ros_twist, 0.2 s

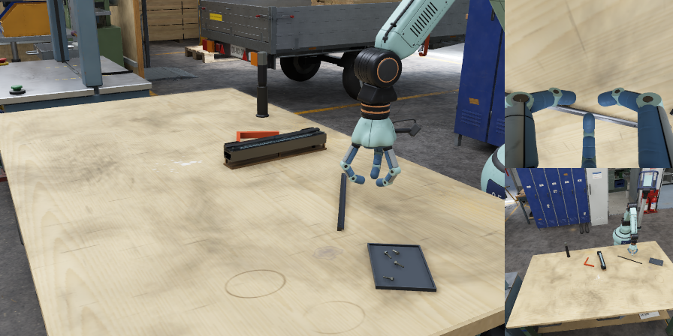R 439 -41 50, -1 1 -100, 78 63 0, 34, tips 0 -29 133, 20 11 133, -20 11 133. Base. Camera 1168 827 489, -42 -84 -34, -89 45 -1

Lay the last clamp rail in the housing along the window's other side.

twist: {linear: {x: 0.023, y: -0.003, z: -0.004}, angular: {x: -0.03, y: 0.00, z: -1.21}}
gripper: {position: 0.029}
thumb: {thumb_x: 0.000, thumb_y: 0.015, thumb_z: -0.004}
index: {index_x: 0.000, index_y: 0.000, index_z: 0.000}
middle: {middle_x: 0.000, middle_y: 0.000, middle_z: 0.000}
cmd_vel: {linear: {x: 0.000, y: 0.000}, angular: {z: 0.00}}
